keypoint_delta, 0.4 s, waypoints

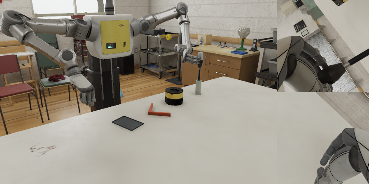R -238 411 948, 0 100 0, 70 0 -72, 0, tips 18 39 122, 19 62 124, 7 47 80, -11 43 72. L 411 341 1519, 81 13 -57, 58 -4 81, 27, tips 15 -27 134, 25 -71 135, 6 -70 135, -12 -69 132. Base. Camera 583, -1 35 94, 100 2 0

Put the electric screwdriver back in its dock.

R500500500t500500500i500500500m500500499r500500499 L501558499491502488508501512t497470490i498515495m500509497r500507498 B500500500
